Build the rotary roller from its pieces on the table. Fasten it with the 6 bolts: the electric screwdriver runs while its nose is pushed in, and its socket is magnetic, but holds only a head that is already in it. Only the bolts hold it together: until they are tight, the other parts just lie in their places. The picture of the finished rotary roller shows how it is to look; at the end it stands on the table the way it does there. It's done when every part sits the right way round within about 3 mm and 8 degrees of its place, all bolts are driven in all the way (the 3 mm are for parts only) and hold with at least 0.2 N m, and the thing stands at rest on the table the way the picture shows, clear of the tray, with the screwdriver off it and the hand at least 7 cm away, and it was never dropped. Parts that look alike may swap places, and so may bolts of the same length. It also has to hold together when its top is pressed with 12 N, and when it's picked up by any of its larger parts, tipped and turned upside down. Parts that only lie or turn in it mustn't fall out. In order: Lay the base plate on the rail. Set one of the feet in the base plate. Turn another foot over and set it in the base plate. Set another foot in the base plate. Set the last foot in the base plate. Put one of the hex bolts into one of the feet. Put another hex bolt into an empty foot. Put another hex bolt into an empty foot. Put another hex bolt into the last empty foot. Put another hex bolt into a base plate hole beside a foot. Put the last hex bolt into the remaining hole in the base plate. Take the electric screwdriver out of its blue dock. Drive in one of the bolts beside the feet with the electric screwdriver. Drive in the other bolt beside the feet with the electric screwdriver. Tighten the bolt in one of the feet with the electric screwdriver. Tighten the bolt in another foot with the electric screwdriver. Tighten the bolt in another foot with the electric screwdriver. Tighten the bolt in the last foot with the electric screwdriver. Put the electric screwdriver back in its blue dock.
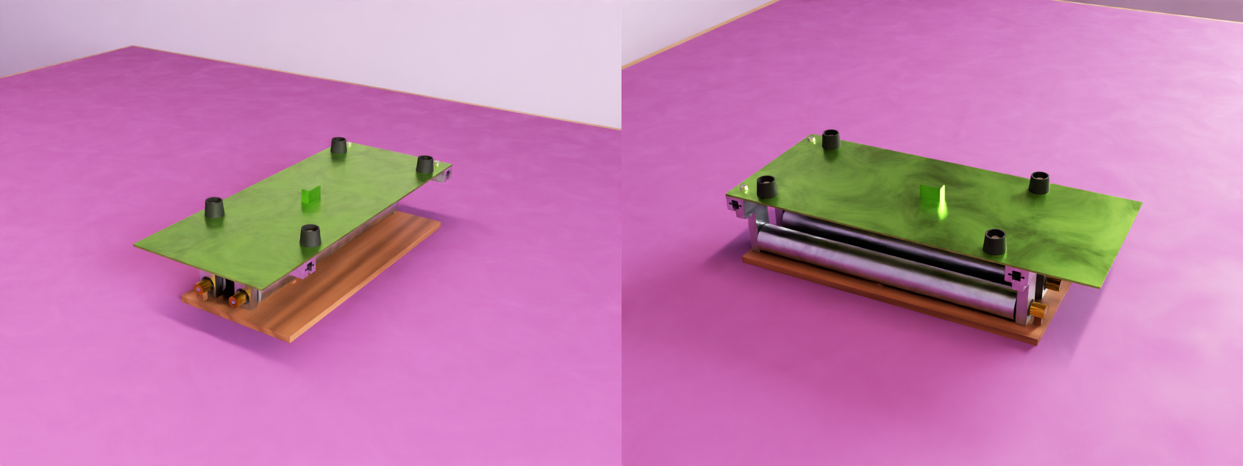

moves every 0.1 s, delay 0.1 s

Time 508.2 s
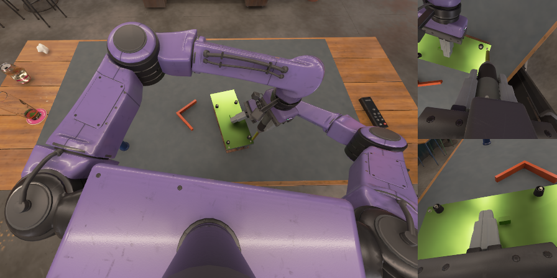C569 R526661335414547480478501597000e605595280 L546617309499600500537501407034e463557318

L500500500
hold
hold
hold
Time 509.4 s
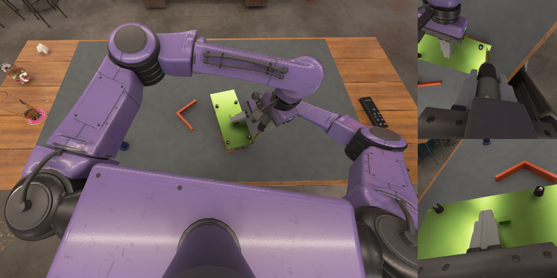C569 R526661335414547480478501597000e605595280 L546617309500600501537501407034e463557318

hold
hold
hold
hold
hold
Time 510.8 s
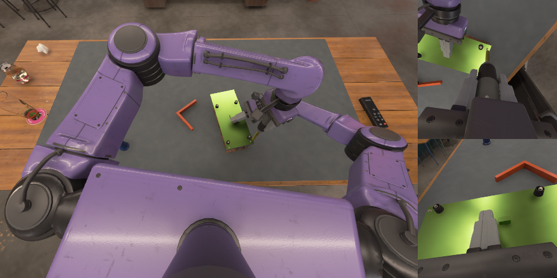C569 R526661335414547480478501597000e605595280 L546617309500600501537501407034e463557318

hold
hold
hold
L500501501
L499504502
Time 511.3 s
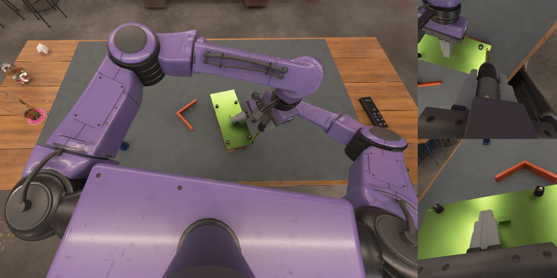C569 R526661335414547480478501597000e605595280 L546617309500600501537501407034e463557318

L498508503
L498511503
L498512502
L498512502
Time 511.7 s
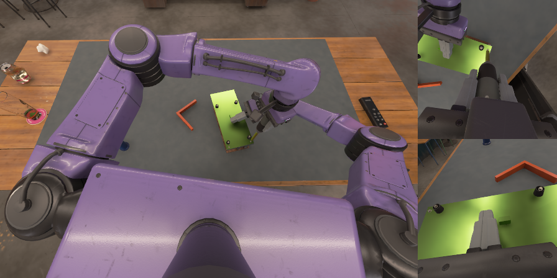C569 R526661335414547480478501597000e605595280 L546620310500600500537501407034e463558318

L498511501
L499509501
L500507500
L500505500
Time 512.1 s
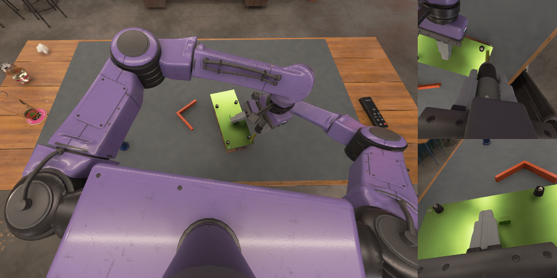C569 R526661335414547480478501597000e605595280 L545623310500600500537501407034e463559318

L501504500
L501503499
L502502499
L503501498
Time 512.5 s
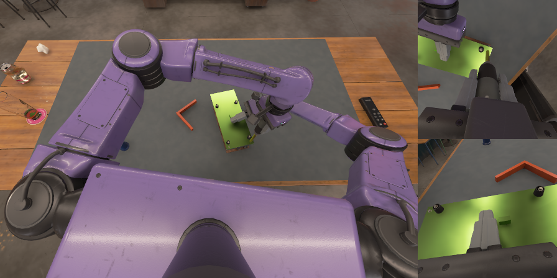C569 R526661335414548480478501597000e606595280 L546624310500600500537501407034e463560318

L503501498
L501500498
Le499504501
hold
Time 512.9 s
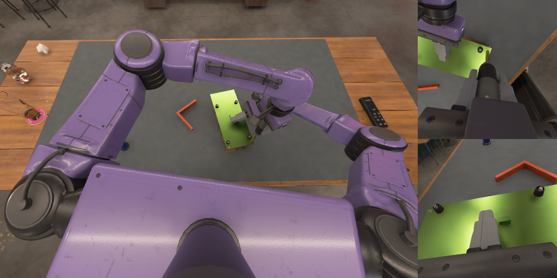C569 R526661335414547480478501597000e605595280 L546625309499600501537501407034e464560318

hold
hold
hold
hold
hold
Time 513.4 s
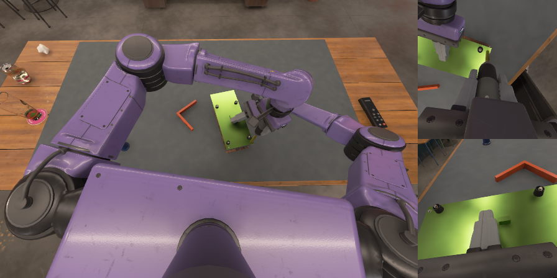C569 R526661335414547480478501597000e605595280 L546625309500600501537501407034e463562318

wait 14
L500500501
L500500502
L499500502
L499500501499500500500
hold
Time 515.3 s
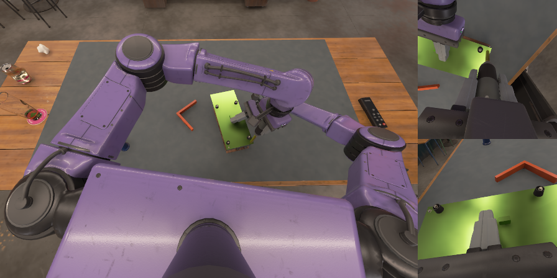C569 R526661335414547480478501597000e605595280 L546625309500600501537501407034e463562318

L500500499
hold
L501500500
hold
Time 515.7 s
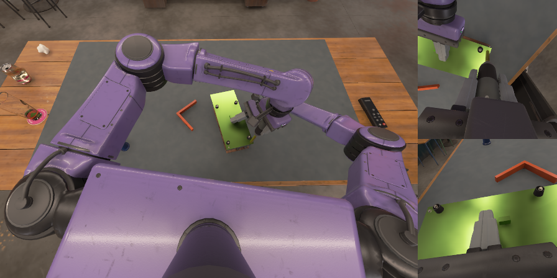C569 R526661335414547480478501597000e605595280 L546625309500600501537501407034e463562318

L501501501
L500501502
hold
L499501502
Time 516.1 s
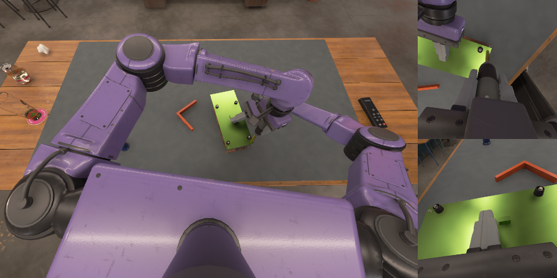C569 R526661335414547480478501597000e605595280 L546626309499600500537501407034e464562318

L498501501
L498501500
L498501499
hold
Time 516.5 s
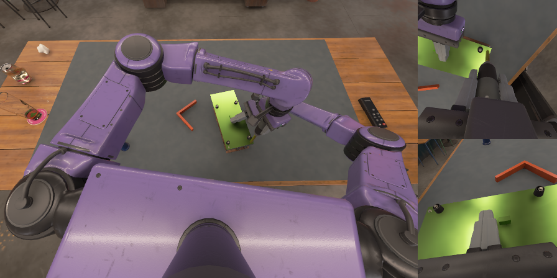C569 R526661335414547480478501597000e605595280 L546626309500600500537500407034e463562318

L499501499
L500501499
L501501499
L502501499
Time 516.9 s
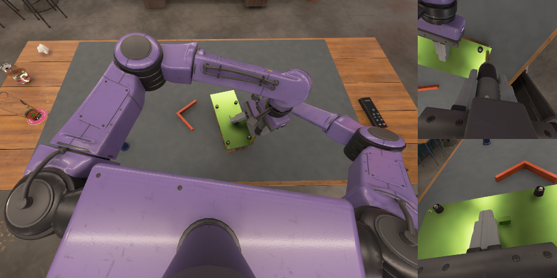C569 R526661335414547480478501597000e605595280 L546626309500600501537501407034e463562319

hold
L502501500
L502501501
hold
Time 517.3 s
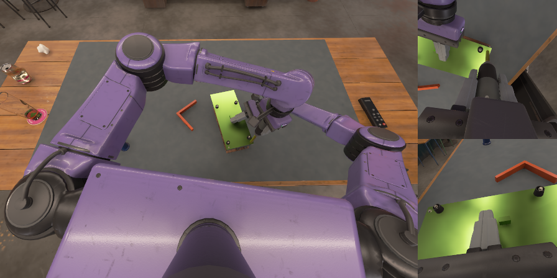C569 R526661335414547480478501597000e605595280 L546626309499600501537501407034e464562318

L501501502
L500501502
hold
hold
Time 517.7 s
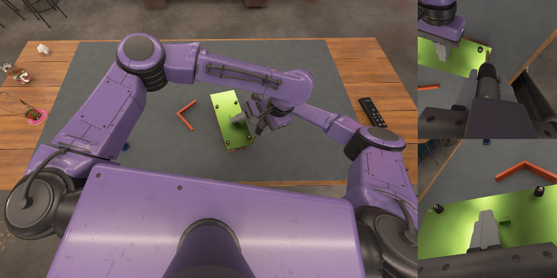C569 R526661335414548480478501597000e605595280 L546626309499600500537501407034e464562318

L499501500
hold
hold
hold
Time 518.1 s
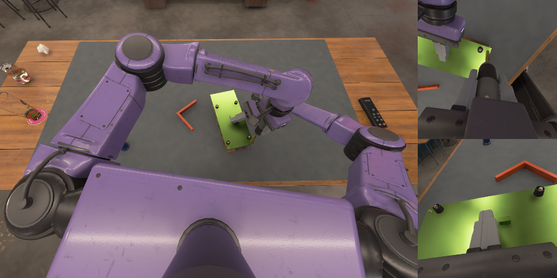C569 R526661335414547480478501597000e605595280 L546626309500600500537501407034e464562318

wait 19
L500500500
L501501499
hold
L501500500
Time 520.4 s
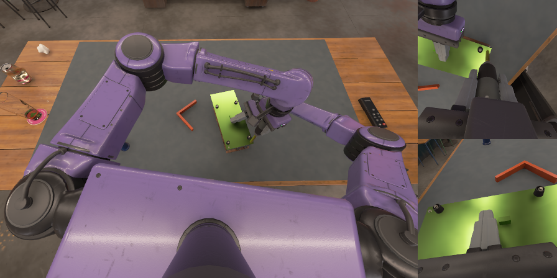C569 R526661335414547480478501597000e605595280 L546625309500600501537501407034e463562318

L500500502
hold
L499500502
L499500501
